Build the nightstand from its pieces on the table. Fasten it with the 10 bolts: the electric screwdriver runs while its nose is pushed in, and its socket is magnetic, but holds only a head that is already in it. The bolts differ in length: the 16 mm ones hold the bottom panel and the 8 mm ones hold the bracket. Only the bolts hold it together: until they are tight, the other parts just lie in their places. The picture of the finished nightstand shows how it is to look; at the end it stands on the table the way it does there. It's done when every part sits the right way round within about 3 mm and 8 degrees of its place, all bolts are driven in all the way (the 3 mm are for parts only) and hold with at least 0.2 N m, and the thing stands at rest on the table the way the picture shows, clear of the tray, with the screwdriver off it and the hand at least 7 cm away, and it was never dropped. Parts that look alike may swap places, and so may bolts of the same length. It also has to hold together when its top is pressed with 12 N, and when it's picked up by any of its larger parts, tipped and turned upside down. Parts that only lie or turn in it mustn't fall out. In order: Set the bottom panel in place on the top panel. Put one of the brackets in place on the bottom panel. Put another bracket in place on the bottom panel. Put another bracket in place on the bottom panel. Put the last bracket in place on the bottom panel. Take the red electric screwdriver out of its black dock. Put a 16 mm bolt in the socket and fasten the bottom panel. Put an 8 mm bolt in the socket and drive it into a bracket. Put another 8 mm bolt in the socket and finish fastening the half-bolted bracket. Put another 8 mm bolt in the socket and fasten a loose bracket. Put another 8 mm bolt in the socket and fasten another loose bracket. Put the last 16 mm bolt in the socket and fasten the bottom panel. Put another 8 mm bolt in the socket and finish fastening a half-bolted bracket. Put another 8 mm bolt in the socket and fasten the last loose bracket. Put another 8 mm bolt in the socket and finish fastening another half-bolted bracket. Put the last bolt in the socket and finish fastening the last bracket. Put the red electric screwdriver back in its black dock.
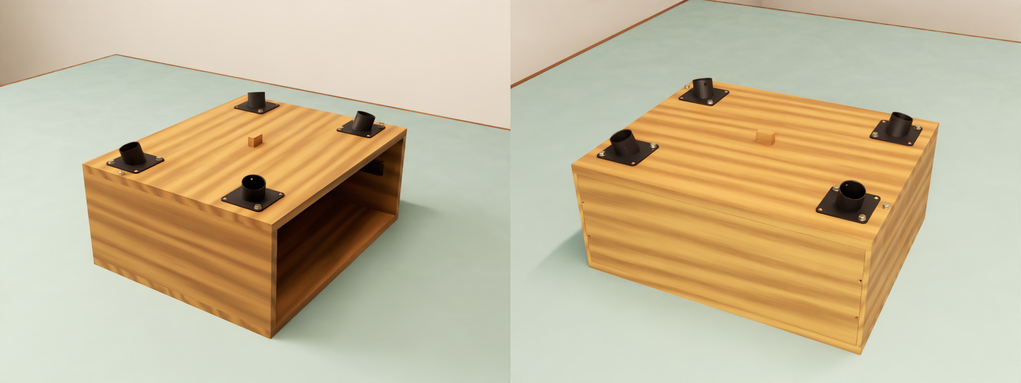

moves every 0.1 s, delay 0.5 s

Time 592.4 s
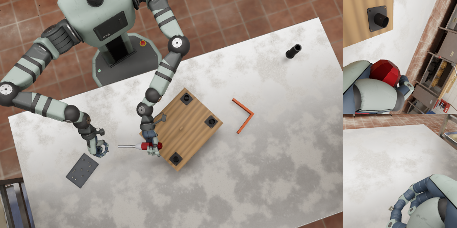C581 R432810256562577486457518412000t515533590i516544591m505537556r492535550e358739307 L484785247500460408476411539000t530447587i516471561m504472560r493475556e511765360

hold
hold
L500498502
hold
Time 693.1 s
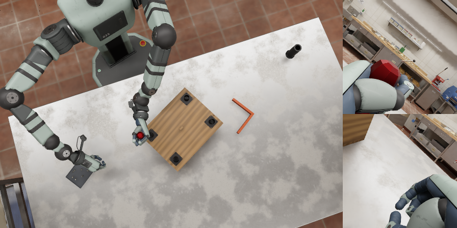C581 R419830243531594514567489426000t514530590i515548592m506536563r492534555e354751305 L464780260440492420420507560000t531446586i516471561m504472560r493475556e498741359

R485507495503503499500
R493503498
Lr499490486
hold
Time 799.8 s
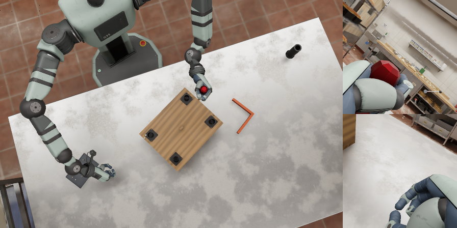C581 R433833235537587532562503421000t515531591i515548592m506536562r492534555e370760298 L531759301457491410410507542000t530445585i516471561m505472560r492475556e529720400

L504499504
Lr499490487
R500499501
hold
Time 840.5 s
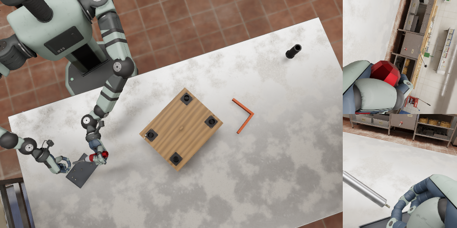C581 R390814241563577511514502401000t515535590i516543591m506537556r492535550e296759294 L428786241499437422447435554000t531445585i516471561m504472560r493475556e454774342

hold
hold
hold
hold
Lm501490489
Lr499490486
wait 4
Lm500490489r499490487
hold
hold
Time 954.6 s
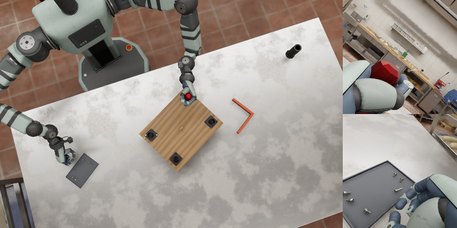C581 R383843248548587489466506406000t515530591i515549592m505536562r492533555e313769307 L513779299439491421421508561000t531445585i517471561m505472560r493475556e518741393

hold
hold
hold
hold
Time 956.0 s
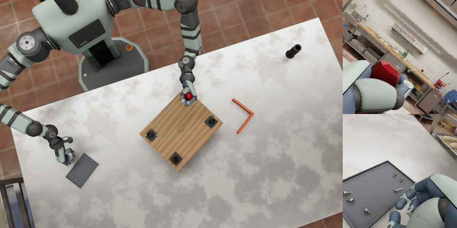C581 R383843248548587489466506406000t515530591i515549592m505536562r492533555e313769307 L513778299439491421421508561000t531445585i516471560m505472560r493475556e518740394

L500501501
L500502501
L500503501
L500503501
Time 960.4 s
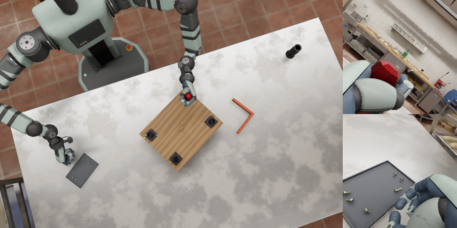C581 R383843248548587489466506406000t515530591i515549592m505536562r492533555e313769307 L513779299439491421421508561000t531445585i516471561m505472560r493475556e518741393

Lt498494496
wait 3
L501500502
L501495502
L500488502
L500481502
L499475502
L499478502
L499484502
L500490501
hold
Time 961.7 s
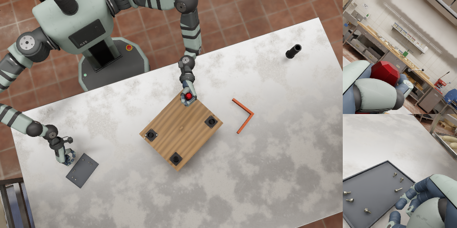C581 R384843248548587489466506406000t515530591i515549592m505536562r492533555e313769307 L513777299439491421421508561000t531445585i516471561m505472560r493475556e518739394

L500497501i502492484
hold
hold
hold
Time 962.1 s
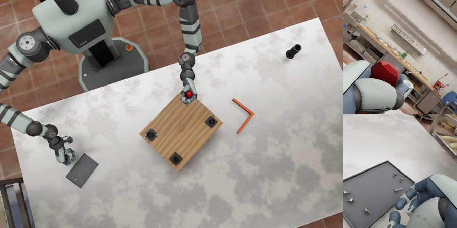C581 R383843248548587488466506406000t515530591i515549592m505536562r492533555e313769307 L513769300439490421421508560000t531445585i516471561m505472560r493475556e516733397

hold
hold
Lr499490488
hold
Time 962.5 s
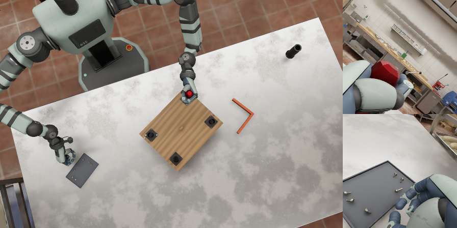C581 R384843248548587489466506406000t515530591i515549592m505536562r492533555e313769307 L513768299439490421421508560000t531445585i516471561m505472560r493475556e516733398

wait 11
Li501492484
hold
hold
hold
hold
hold
hold
Lr499490487
hold
hold
hold
hold
Li502492484
hold
Lt497494497
hold
hold
hold
hold
hold
hold
hold
Lt498494496
hold
hold
hold
hold
hold
hold
hold
hold
hold
hold
Lm501490490
hold
hold
hold
Li501492484m500490489
hold
Lt499494496
hold
R501500501 Lm499490489
R504501500
R507504499501500500500
R512507497
R516509497500499500500e516506488 Lr500490488
R515510497 Lt498494497
R510510498
R505508499
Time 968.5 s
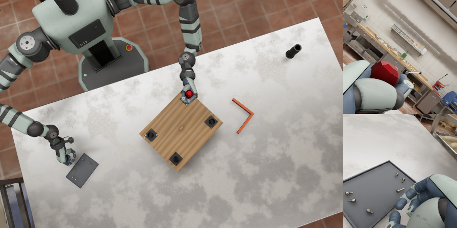C581 R384843248548587489466506406000t515530591i515549592m505536562r492533555e314769306 L513768299439490421421508560000t531445585i516471561m504472560r492475556e516733398

R502506501
R500504501
R500503501
R500502500
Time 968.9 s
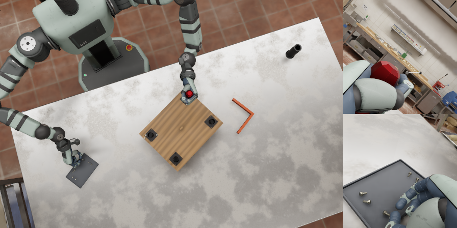C581 R391848246548587490467507406000t515530591i515549592m505536562r492533555e319771302 L513768299439490421421507560000t531445585i516471561m504472560r493475556e516733398

hold
Lm500490490
Lt497493496
Lr499490488
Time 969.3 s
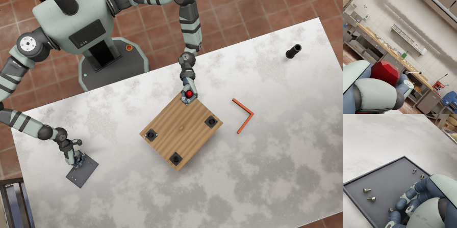C581 R392851246548587490467507406000t515530591i515549592m505536562r492533555e321772300 L513768299439490421421508560000t531445586i516471561m504472560r493475556e516733398

hold
hold
Li502492484
hold
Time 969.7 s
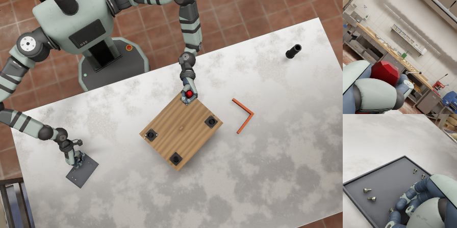C581 R392851245548587490467507406000t515530591i515548591m505536562r492533555e322772300 L513768299439490421421508560000t530445586i516471561m504472560r493475556e516733398

Lt498493495
Ri500499501 Lr499490487
Lm501490489
hold
Rt500502500i500498500
Rt500505500i501495500 Lm500490489
hold
Rt500505500 Lt498494496
Rt500501499i500498499
Rt500502497i500497497m500500498r500500498
R500500501m500500497
Rt501504498i501496498r500500497
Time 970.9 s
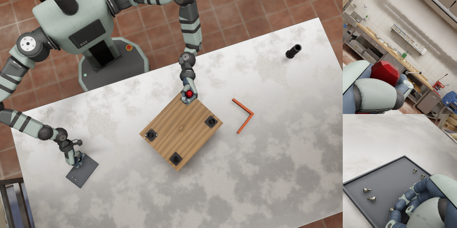C581 R392851245548587490467507406000t515533591i516545592m505536562r492533555e322772300 L513768299439490421421508560000t530445585i516471561m505472560r493475556e516733398

Rm500500497 Lm499490489
Rm500500497r500500498
Rr500500498
Rm500500498 Lt498494497i502492483
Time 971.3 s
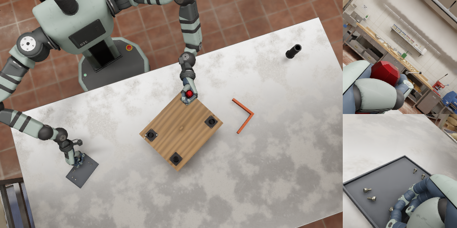C581 R392851245548587490467507406000t514533590i516544592m505536561r492534555e322772300 L513768299439490421421508560000t530445585i516471561m505472560r493475556e516733398

Rm500501499r500501498
Rm500501499
hold
Lt498494496
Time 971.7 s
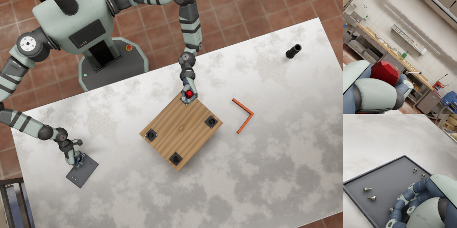C581 R392851246548587490467507406000t515533591i517544592m505536557r492534552e322772300 L513768299439490421421508560000t530445585i516471561m504472560r492475556e516733398

Rr500501500
hold
hold
hold
Lm500490489
hold
hold
Li501492484
hold
hold
hold
hold
Lm501490490
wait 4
Li502492484
Lm500490490
hold
hold
Lm499490489
hold
L497499499500499501500
L493500495500499503500
R499498501 L486500489500498506500
R499496501 L480499483500497510500
R500492501500499500500 L472499476500495516500
R500488501 L466500470500493521500
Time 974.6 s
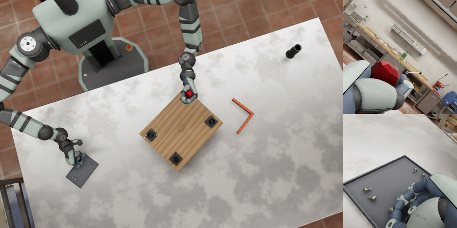C581 R392851245548587490467507406000t515533591i517544592m505537556r492535550e322772300 L513768299439490421421508560000t531445586i516471560m504472560r492475556e516733398

R503483500500499499500 L462500466500492525500
R507478501500498498500 L461501465500491527500e487507471
R512473503500495497500 L460501466500491527500
R516470504501494496500 L461500466500491527500
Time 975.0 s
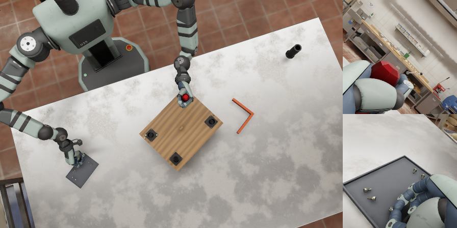C581 R392851246548587490467507406000t515533591i517544592m505537556r492535550e321772300 L508768295443484420419500558000t531445585i516471560m504472560r492475556e515733394

R520469504501493495500 L462499468500491527500
R522469504500492495500 L464500469500491527500
R523469504500491494500 L469505472500491526500
R523469505501491494500 L472512474500492524500m501490490
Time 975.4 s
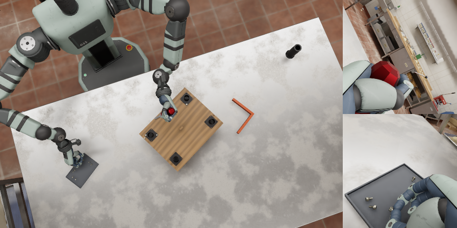C581 R393844245550586491469507405000t515533591i517544592m505537556r492535550e320770301 L493768280461466414418471549000t531445585i516471560m504472560r492475556e509735381

R520472505501493495500 L476521479500493522500
R516477504500494496500 L480530483500494520500
R512483504500495497500 L484537488500495517500
R508489503500497498500 L487541492500496514500
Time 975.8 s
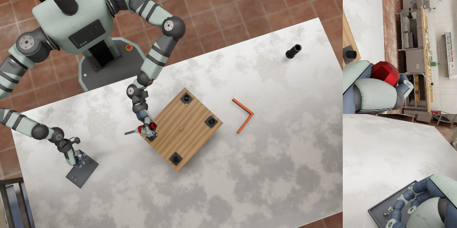C581 R400833247555583496478510403000t515533591i517544592m505537556r492535550e320767301 L479768267484456412428444541000t531445585i516471560m504472560r492475556e505750369

R505493502500499498500 L488538494500497511500
L487531495500498509500i501492484r500490488
L486520496500498507500
L487512497500499504500
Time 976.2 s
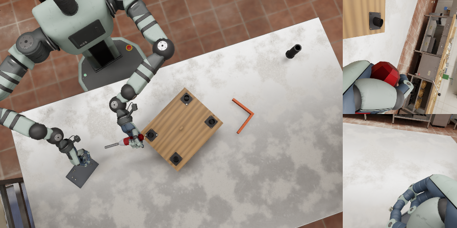C581 R410820248562578504492512401000t515533591i517544592m505537556r492535550e321764300 L468778255513455411450420533000t531445585i516471560m505472560r492475556e494768357

L491505499
L494502500r499490488
L497500501m500490490
L499499501500500501500
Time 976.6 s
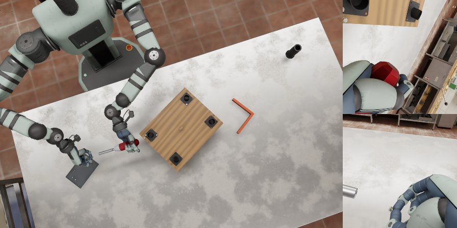C581 R412817249564577506495512401000t515533591i517544592m505537556r492535550e322763300 L462794251525458413462413531000t531445585i516471560m505472560r493475556e485777353

L500498501
hold
hold
Lm499490489
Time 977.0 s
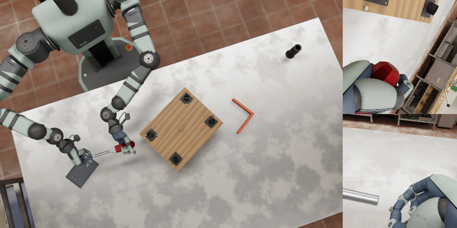C581 R412817249564577506495512401000t515533591i517544592m505537556r492535550e322763300 L458798250527459413465412531000t531445585i516471560m505472560r493475556e481780351

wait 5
Lm500490490
Ri500496497
Lm501490490
hold
Lr499490488
Ri501496498
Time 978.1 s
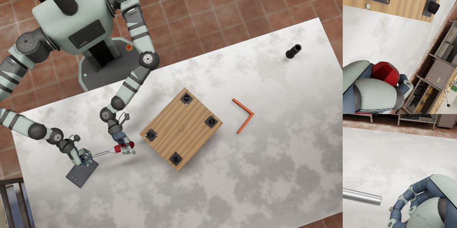C581 R412817249564577506495512401000t515533591i517544592m505537556r492535550e322763300 L458798249527459413465412531000t531445585i516471560m504472560r493475556e480780351

hold
hold
Li502491485
Lm500490489
hold
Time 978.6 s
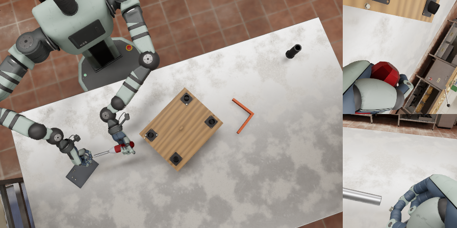C581 R412817249564577506495512401000t515533591i516544592m505537556r492535550e322763300 L458798249527459413465412531000t531445585i516471560m505472560r493475556e480780351

hold
hold
hold
hold
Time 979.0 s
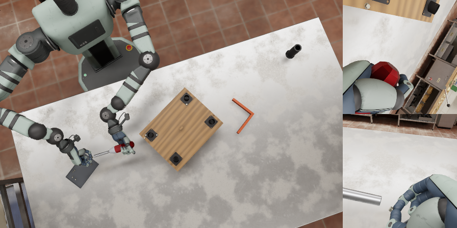C581 R412817249564577506495512401000t515533591i516544592m505537556r492535550e322763300 L458798249527459413465412531000t531445585i516471560m505472560r493475556e480780351

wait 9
R500499501500499500500
R500499501500497499500
R500499501500496497500
R500498501500494496500
R499497500500492494500
R499497500500491493500
R499498500501490493500
R500498500501489493500
R500498500500489492500
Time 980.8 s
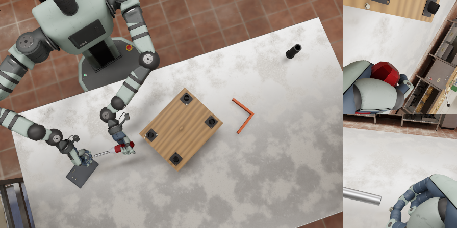C581 R412817249565575508498512401000t515533591i516544592m505537556r492535550e321764301 L458798249527459413465411531000t531445585i516471560m505472560r493475556e480780351

R500498500500489492500
R500498500501489492500
R501497500501489493500
R501498501500490493500
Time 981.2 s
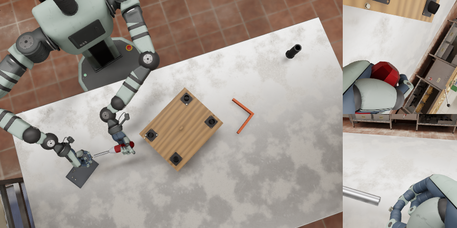C581 R412816248570569518512513402000t515533591i516544592m505537556r492535550e318765303 L458798250527459413465412531000t531445585i516471560m505472560r493475556e480780351

R501498501500490492500e506508496
R501498500501490492500
R501498500501490493500
R501497501500492495500 Lm499490490
